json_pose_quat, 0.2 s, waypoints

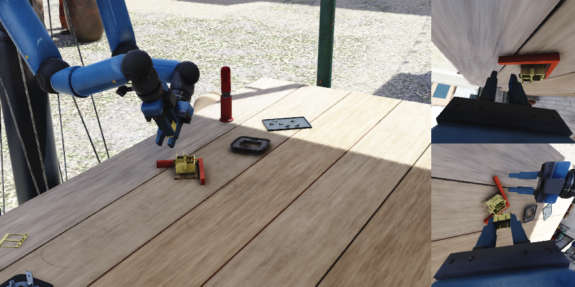R 610 -138 161, 0 51 -86, -33 81 49, 32. L 533 -61 70, 12 -70 -70, 99 17 -1, 27. Base. Camera 1517 -1319 740, -50 77 -39, 84 54 -2
{"right": {"position": [0.610, -0.138, 0.161], "rotation": [0.044, -0.161, 0.950, 0.263], "gripper": 0.032}, "left": {"position": [0.533, -0.061, 0.070], "rotation": [0.292, 0.594, 0.707, -0.250], "gripper": 0.027}, "base": [0.000, 0.000, 0.000]}

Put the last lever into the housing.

{"right": {"position": [0.617, -0.114, 0.150], "rotation": [0.032, -0.222, 0.962, 0.154], "gripper": 0.000}, "left": {"rotation": [0.291, 0.595, 0.707, -0.248]}}
